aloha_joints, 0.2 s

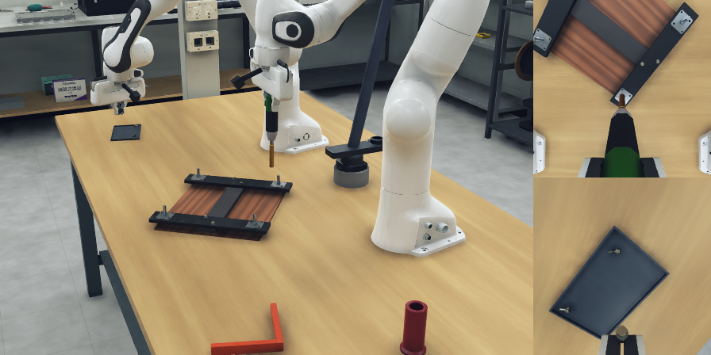R joints -17 27 -18 123 22 32 14, 521 -685 84, 4 4 -100, 91 42 6, 3. L joints 36 -22 28 151 11 48 55, 243 -2 260, 3 0 -100, 0 -100 0, 30. Camera 908 1616 789, -34 -86 -39, -93 38 -1
[0.622, -0.378, 0.496, 2.631, 0.192, 0.843, 0.960, 0.37, -0.297, 0.478, -0.308, 2.155, 0.389, 0.550, 0.236, 0.03]

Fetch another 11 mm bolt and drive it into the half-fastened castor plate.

[0.562, -0.278, 0.484, 2.477, 0.124, 0.898, 0.956, 0.00, -0.337, 0.379, -0.217, 2.256, 0.540, 0.569, 0.189, 0.00]
